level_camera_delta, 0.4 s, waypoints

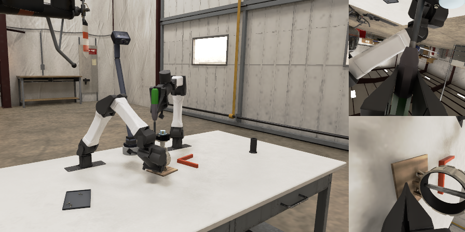R -93 486 1322, 37 66 65, 33 -75 57, 0. L -88 208 1330, -30 30 -91, 95 0 -31, 30. Camera 511, 0 17 99, 100 -2 0

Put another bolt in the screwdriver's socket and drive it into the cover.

R502505498499500499500 L500501500500500500490
